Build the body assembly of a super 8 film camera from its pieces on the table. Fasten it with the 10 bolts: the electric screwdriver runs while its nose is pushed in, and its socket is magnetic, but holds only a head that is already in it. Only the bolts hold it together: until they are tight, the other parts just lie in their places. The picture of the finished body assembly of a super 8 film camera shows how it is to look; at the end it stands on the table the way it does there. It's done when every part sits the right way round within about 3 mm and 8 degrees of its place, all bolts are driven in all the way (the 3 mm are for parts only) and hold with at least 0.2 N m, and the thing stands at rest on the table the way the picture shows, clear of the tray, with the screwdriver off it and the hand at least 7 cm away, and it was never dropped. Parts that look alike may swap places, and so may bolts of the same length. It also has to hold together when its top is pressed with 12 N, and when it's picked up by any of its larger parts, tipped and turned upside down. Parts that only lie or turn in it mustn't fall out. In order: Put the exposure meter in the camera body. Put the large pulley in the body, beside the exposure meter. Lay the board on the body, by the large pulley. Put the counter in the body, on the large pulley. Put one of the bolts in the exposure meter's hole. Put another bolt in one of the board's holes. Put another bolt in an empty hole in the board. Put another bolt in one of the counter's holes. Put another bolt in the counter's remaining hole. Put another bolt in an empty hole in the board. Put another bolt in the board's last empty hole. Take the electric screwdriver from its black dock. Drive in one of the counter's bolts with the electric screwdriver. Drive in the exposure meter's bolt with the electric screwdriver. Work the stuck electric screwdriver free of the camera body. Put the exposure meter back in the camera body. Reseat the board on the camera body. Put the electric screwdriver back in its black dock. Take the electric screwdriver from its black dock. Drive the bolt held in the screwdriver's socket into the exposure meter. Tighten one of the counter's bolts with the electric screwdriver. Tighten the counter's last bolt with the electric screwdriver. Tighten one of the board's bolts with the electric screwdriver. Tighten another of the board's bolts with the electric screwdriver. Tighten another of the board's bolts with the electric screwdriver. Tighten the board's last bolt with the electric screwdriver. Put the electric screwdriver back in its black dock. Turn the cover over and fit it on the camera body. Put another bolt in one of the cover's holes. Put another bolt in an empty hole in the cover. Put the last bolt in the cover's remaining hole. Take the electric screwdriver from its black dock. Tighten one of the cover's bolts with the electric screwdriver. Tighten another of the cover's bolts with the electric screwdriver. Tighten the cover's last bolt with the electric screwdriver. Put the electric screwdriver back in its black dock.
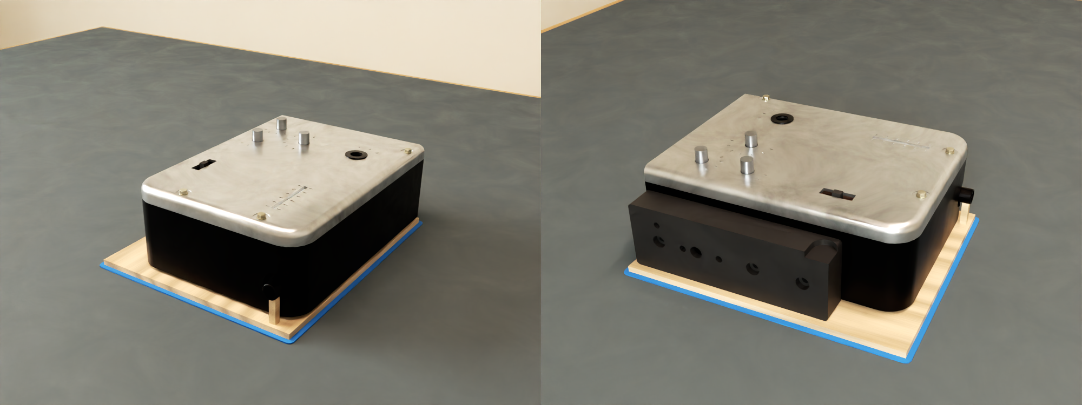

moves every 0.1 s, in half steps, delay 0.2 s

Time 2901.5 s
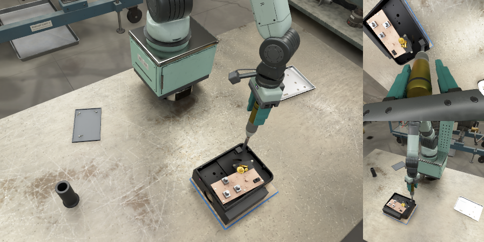C553 R565652370504600491489509599046e522533410

R500500500503566493500
R502500499503566493500
R500500500501566494500
R500500500502564496500
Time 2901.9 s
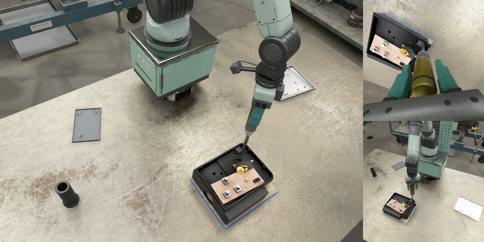C553 R565652370504600491538507592046e525533413

R500500500502552496500
R500500500501524497500
hold
R500500500500500500500
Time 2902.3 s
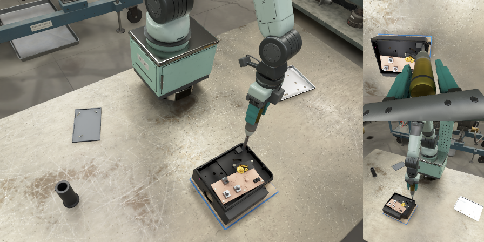C553 R565652369504600491572504569046e527532415

hold
hold
hold
hold
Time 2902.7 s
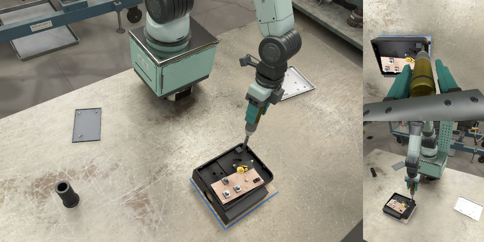C553 R565652370504600491572504569046e527532415

hold
hold
hold
hold
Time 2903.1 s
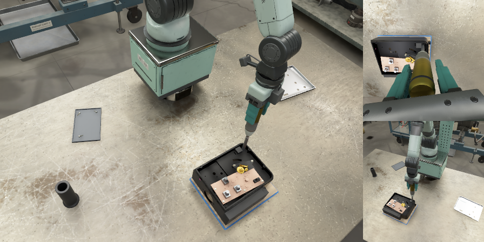C553 R565652370504600491572504569046e527532415

hold
hold
hold
hold
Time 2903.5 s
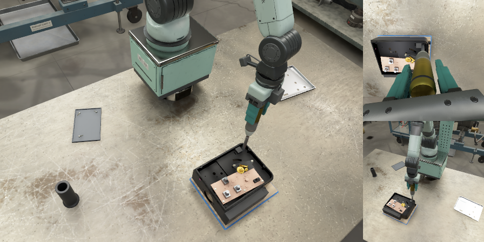C553 R565652370504600491572504569046e527532415

hold
hold
hold
hold
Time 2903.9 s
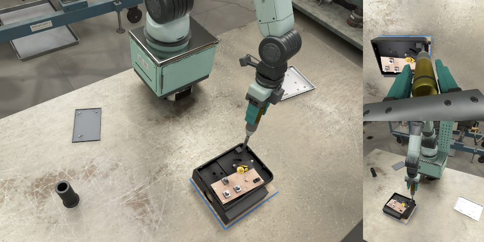C553 R565652370504600491572504569046e527532415

hold
hold
hold
R496500498502500499500
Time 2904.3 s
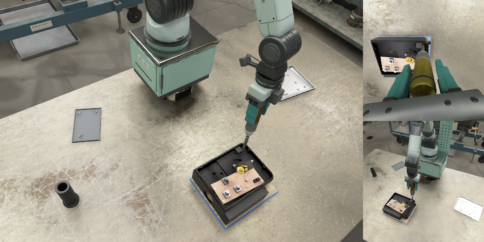C553 R565652370504600491572504569046e527532415

R494500494502500496500
R494500494504500495500
R494500494504500495500
R491500494504500495500
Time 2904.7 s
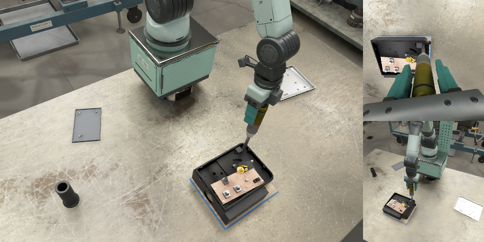C553 R564652369505600492572502569046e526532414

R491500494504500495500
R494500494504500495500
R494500494502500496500
R495500496
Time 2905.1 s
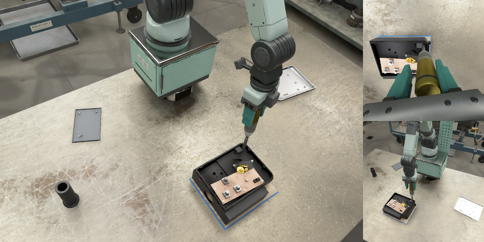C553 R563652367509599495572497569046e524533412

hold
hold
hold
hold
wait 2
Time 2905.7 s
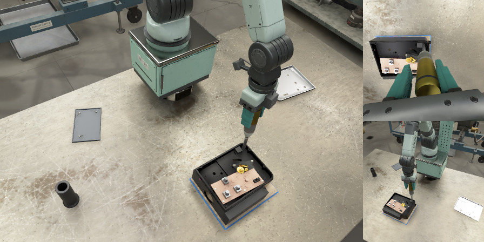C553 R562652367510599496572496569047e522533411

hold
hold
hold
hold
hold
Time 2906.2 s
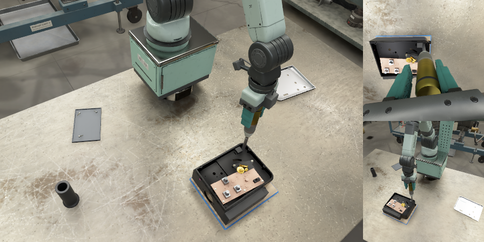C553 R562652367510599496572496569047e522533411

hold
hold
hold
hold
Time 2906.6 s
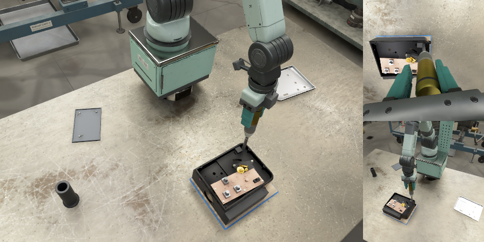C553 R562652367510599496572496569047e522533411

hold
hold
hold
R499500498502490499500
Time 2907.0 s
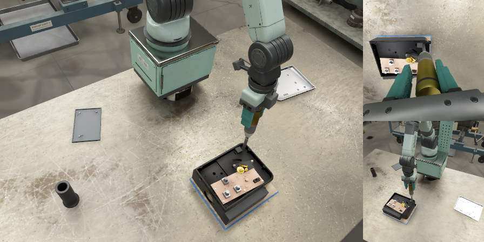C553 R562652367510599496572496569047e522533411

R500500496502478499500
R499500494500472500500
R500500496501470502500
R500500496501470502500
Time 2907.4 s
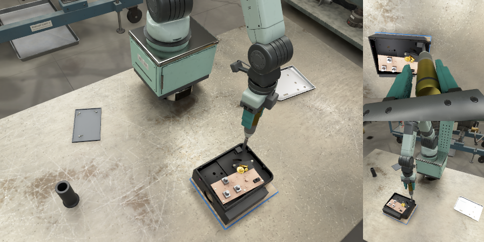C553 R562652366511599497564495576047e521533410

R501500494500470500500
R501500494502472499500
R501500494502472499500
R500500493500470500500
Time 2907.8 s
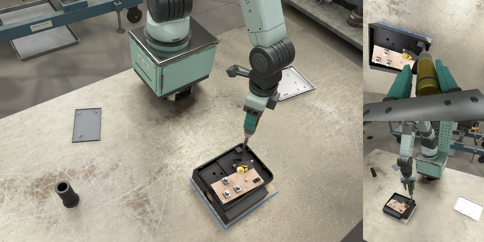C553 R562652365510599500546496589047e520534408

R500500493500470500500
R499500494502470499500
R500500496501472497500
R500500496499480498500
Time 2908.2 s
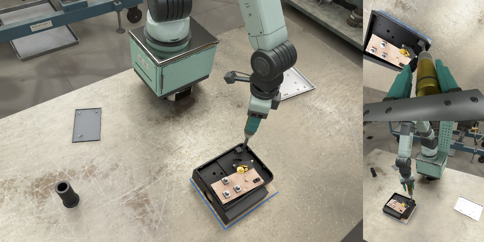C553 R563652364510599503523495597047e518535404

R501500497500492500500
hold
hold
hold
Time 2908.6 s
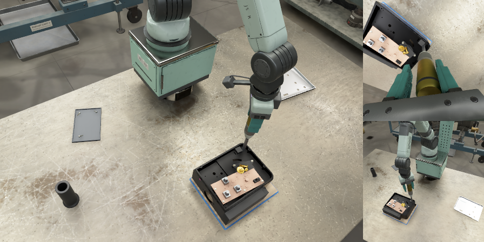C553 R563652364510599503514495599047e517535403

hold
hold
hold
R499500498
